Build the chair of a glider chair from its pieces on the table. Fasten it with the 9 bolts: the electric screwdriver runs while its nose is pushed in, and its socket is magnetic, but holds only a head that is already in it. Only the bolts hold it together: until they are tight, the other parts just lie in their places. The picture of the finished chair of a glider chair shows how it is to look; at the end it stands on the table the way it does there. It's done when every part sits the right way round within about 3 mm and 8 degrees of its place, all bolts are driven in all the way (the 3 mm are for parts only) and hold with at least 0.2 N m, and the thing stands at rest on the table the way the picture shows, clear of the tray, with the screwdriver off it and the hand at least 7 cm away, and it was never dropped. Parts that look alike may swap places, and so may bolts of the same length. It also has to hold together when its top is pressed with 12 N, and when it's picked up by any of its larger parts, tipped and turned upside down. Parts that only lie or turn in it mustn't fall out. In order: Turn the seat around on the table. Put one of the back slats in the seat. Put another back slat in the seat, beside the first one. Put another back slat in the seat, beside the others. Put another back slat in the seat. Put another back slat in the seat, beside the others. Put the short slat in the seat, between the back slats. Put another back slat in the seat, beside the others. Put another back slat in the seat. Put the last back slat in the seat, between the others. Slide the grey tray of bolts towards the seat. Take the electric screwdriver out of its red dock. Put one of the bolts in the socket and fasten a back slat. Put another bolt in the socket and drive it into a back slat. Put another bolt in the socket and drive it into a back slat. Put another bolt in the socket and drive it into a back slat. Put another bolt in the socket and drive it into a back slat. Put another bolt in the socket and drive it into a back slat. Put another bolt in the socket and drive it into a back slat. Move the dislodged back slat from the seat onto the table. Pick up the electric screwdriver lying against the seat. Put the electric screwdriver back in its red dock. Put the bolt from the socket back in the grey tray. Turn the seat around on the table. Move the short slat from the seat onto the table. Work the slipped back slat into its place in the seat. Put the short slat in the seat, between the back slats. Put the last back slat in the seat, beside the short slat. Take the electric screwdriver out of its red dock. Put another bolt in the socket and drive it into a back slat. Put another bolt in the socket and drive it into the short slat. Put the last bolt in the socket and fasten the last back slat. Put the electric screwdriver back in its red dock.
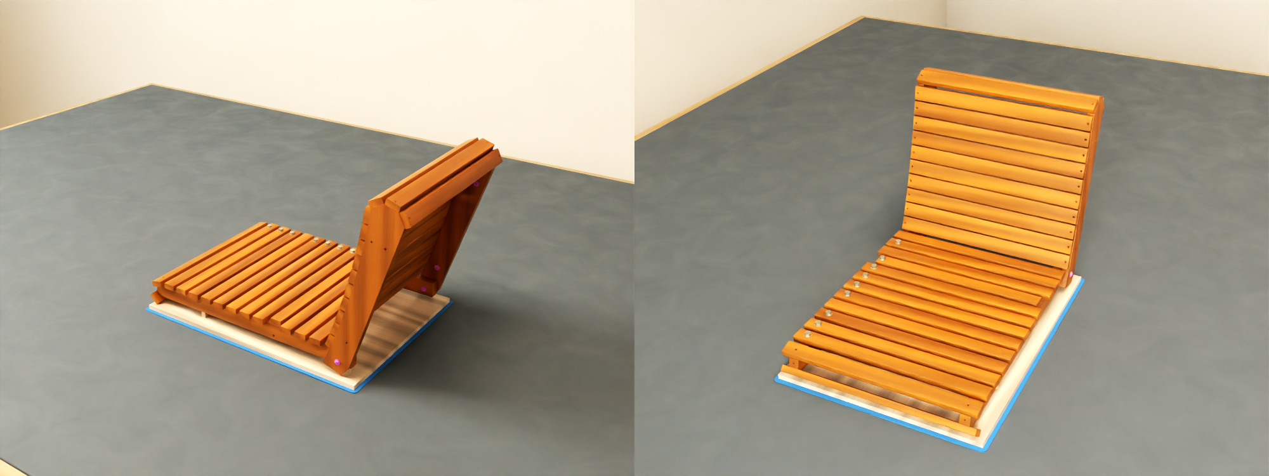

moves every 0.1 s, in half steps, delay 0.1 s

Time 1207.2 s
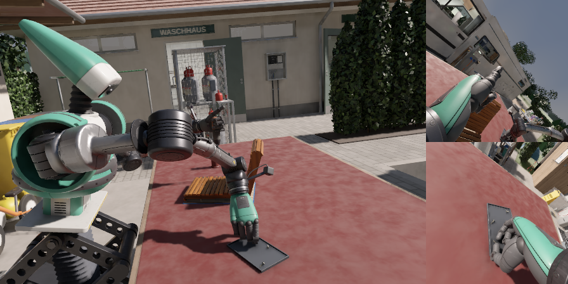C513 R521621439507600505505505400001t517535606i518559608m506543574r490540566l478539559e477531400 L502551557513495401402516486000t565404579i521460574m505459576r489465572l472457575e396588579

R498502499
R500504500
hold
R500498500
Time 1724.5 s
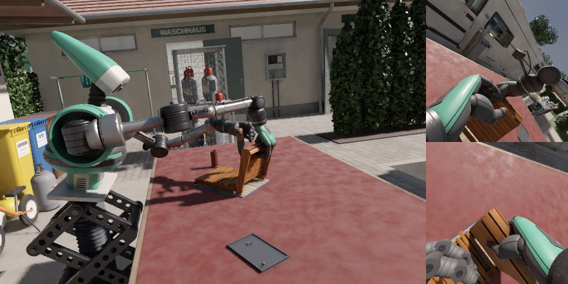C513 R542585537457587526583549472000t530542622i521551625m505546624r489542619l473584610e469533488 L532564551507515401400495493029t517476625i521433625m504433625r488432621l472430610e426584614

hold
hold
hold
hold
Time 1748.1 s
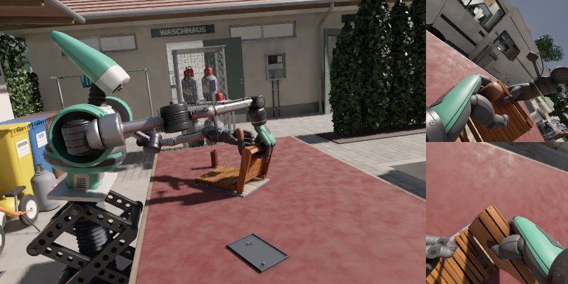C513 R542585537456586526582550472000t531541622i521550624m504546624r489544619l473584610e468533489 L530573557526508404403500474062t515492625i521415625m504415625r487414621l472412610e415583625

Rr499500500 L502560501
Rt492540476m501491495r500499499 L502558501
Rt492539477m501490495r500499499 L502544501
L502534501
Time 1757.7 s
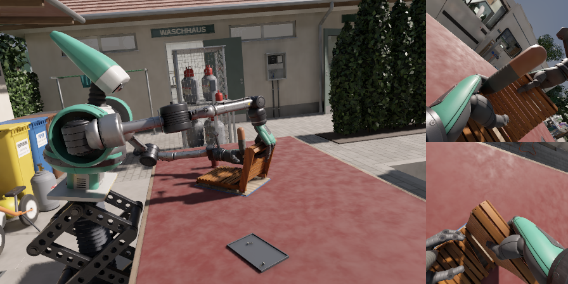C513 R542585537457586526582550472000t530540623i521550624m504545623r489543619l473584610e468533489 L531596558526508404403500474062t515492625i521415625m504415625r487414621l472412610e412595613

hold
hold
hold
hold
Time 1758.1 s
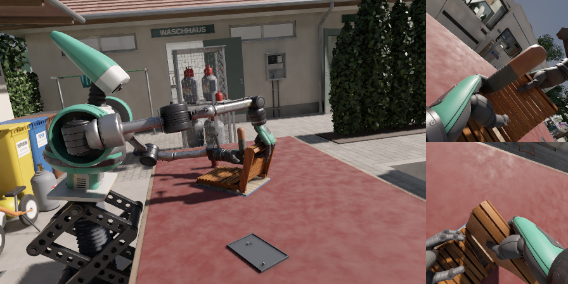C513 R542585538457587526583549472000t530540623i521551624m504546624r489542619l473584610e469533488 L531596558526508404403500474062t515492625i521415625m504415625r487414621l472412610e412595613

hold
hold
hold
hold
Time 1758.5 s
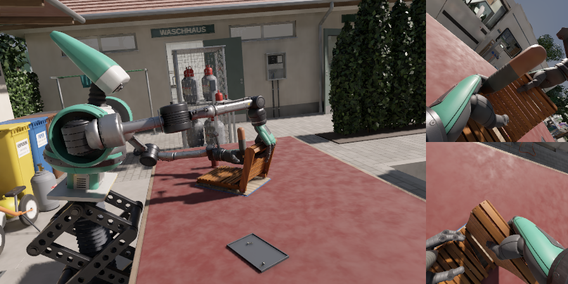C513 R543585538458587526583549472000t530540622i521550624m504545623r489542619l473584610e469533488 L531596558526508404403499474062t515492625i521415625m504415625r487414621l472412610e412595613

hold
hold
hold
hold
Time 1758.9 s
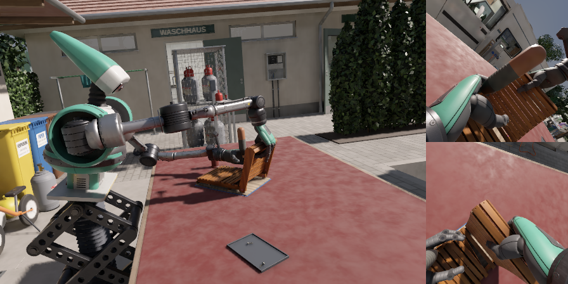C513 R542585538457587526583549472000t530541622i521550624m504546624r489542619l473584610e469533488 L531596558526508404403500474062t515492625i521415625m504415625r487414621l472412610e412595613

hold
hold
hold
hold
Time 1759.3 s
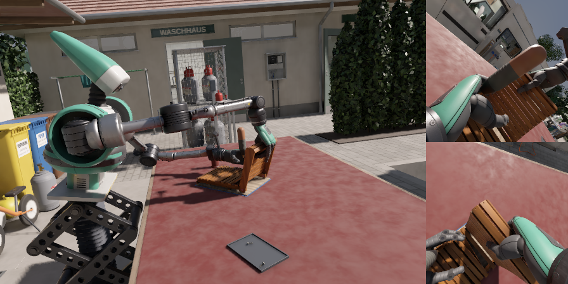C513 R542585537457587526582549472000t530540622i521550624m504546624r489542619l473584610e469533489 L531596558526508404403499474062t515492625i521415625m504415625r487414621l472412610e412595613

hold
Rr500499499
hold
hold
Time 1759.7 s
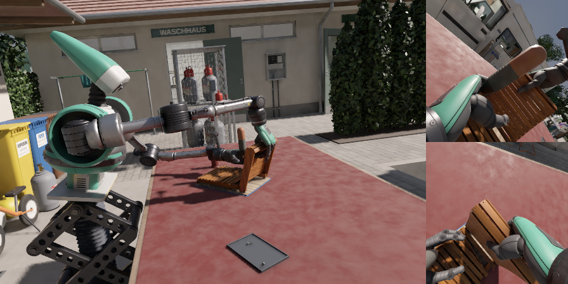C513 R542585538457587526583549472000t530540623i521551624m504546624r489542619l473584610e469533488 L531596558526508404403500474062t515492625i521415625m504415625r487414621l472412610e412595613

hold
hold
hold
hold
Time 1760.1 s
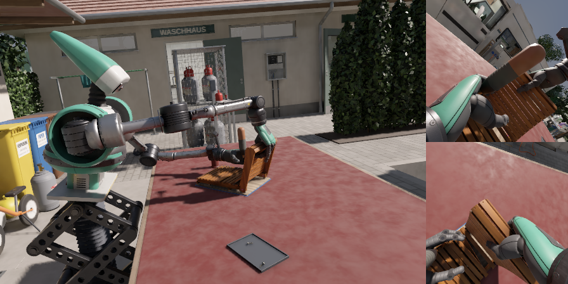C513 R542585538457587526583549472000t530541622i521550624m504546624r489542619l473584610e469533488 L531596558526508404403500474062t515492625i521415625m504415625r487414621l472412610e412595613

hold
hold
hold
hold
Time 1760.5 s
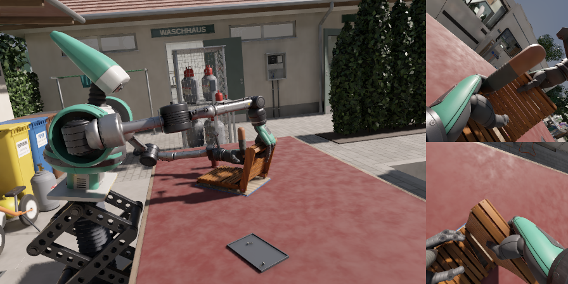C513 R543585538458587526583549473000t530541623i521551624m504546624r489542619l473584610e469533488 L531596558526508404403499474062t515492625i521415625m504415625r487414621l472412610e412595613

Rm501492495r500502500
Rm502490494r500500501
hold
Rr500499500
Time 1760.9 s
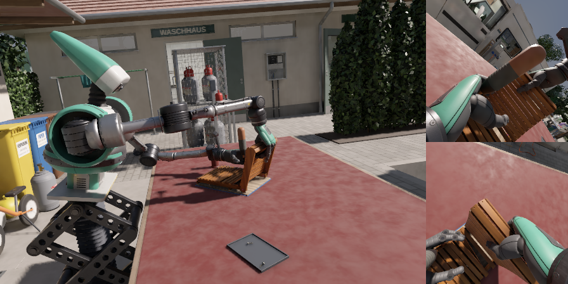C513 R543585538458587526583549472000t530541623i521550624m506547624r489543619l473584610e469533488 L531596558526508404403499474062t515492625i521415625m504415625r487414621l472412610e412595613

hold
hold
Rm502493495r500502500
Rm502490494r500499500
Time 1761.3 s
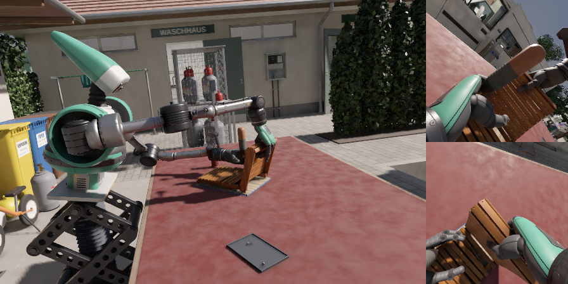C513 R543585538457587526583549473000t530541622i521551624m503546624r489542619l473584610e469533488 L531596558526508404403499474062t515492625i521415625m504415625r487414621l472412610e412595613

Rm502493495r500502500
Rm502490495r500499500
Rm501489494
Rr500499500
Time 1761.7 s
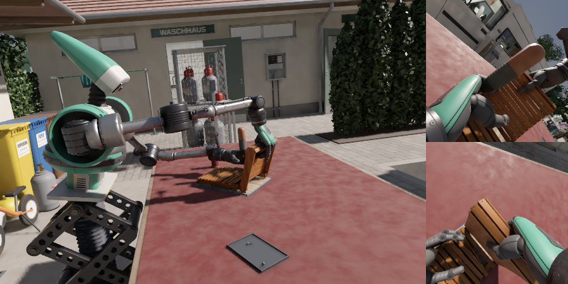C513 R542585538457587526583549472000t529540623i521551624m504547624r489543619l473584610e469533488 L531596558526508404403500474062t515492625i521415625m504415625r487414621l472412610e412595613

hold
hold
hold
hold
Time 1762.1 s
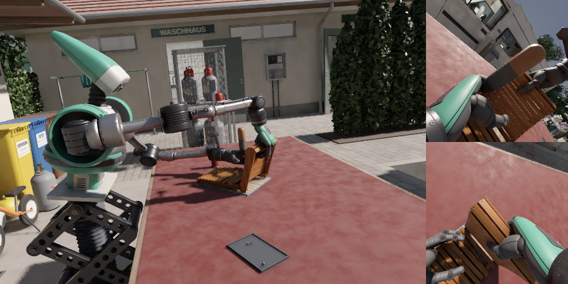C513 R543585538457587526583549472000t530541623i521550624m504546624r488542619l473584610e469533488 L531596558526508404403499474062t515492625i521415625m504415625r487414621l472412610e412595613

hold
hold
hold
hold
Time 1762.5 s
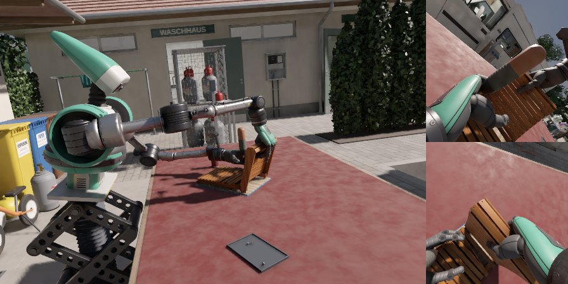C513 R543585538457587526583549472000t530540623i521551624m504546624r488542619l473584610e469533488 L531596558526508404403499474062t515492625i521415625m504415625r487414621l472412610e412595613

Ri498478488
hold
Ri498479489
Rm501492494r500503500
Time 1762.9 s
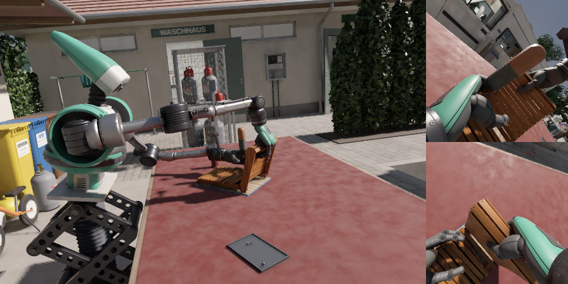C513 R543585538458587526583549472000t530540622i520550624m504546624r489542619l473584610e469533488 L531596558526508404403499474062t515492625i521415625m504415625r487414621l472412610e412595613

Rm501490494r500499500
Rm501489494r500499500
Rr500499500
Rm500488493r500499500
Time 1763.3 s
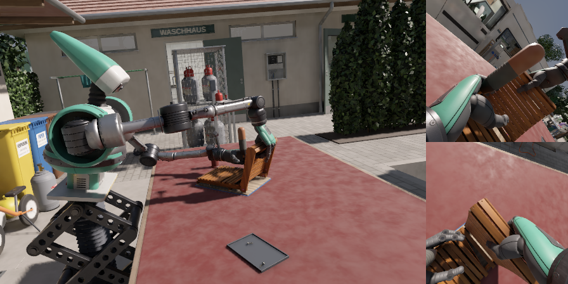C513 R543585538458587526583549473000t530541622i521550624m505547624r488542619l473584610e469533488 L531596558526508404403500474062t515492625i521415625m504415625r487414621l472412610e412595613

Rm501489493
hold
hold
hold
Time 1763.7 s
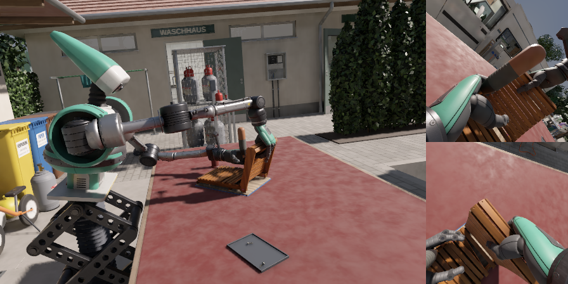C513 R543585538457587526583549472000t530541622i521550624m504546624r488542619l473584610e469533488 L531596558526508404403499474062t515492625i521415625m504415625r487414621l472412610e412595613

Rm501490494
hold
Rm501489494
hold
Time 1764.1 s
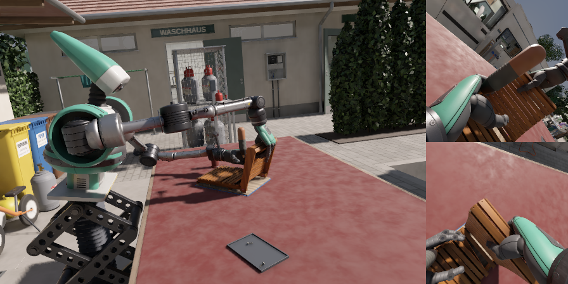C513 R543585538457587526583549472000t530541622i521551624m505547624r488542619l473584610e469533488 L531596558526508404403499474062t515492625i521415625m504415625r487414621l472412610e412595613

hold
hold
hold
hold
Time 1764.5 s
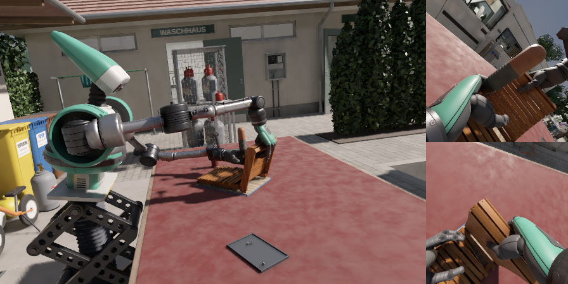C513 R543585538458587526583549472000t530540622i521550624m505546624r488542619l473584610e469533488 L531596558526508404403499474062t515492625i521415625m504415625r487414621l472412610e412595613

hold
hold
hold
hold
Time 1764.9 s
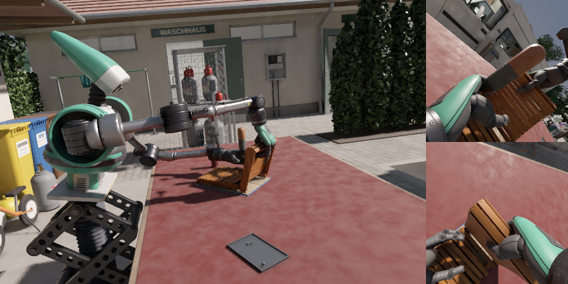C513 R542585537457586526582549472000t530540623i521550624m505546624r488542619l473584610e469533489 L531596558526508404403500474062t515492625i521415625m504415625r487414621l472412610e412595613

hold
hold
hold
hold
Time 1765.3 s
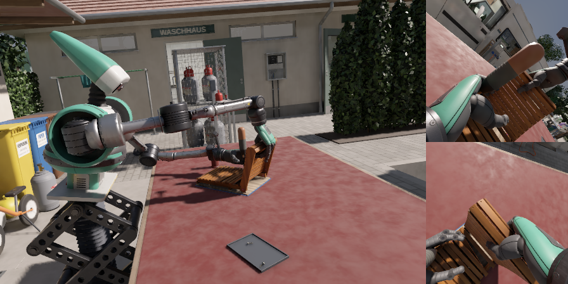C513 R543585538458587526583549473000t530539623i521550624m505546624r488542619l473584610e469533488 L531596558526508404403499474062t515492625i521415625m504415625r487414621l472412610e412595613

hold
Rr500502500
Rr500500499
hold
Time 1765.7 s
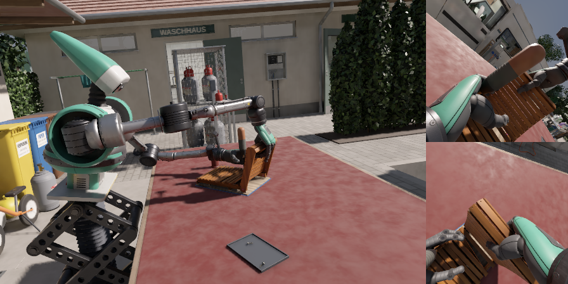C513 R542585538457587526583549472000t530539623i521550624m505546624r488542619l473584610e469533488 L531596558526508404403500474062t515492625i521415625m504415625r487414621l472412610e412595613

hold
hold
hold
hold
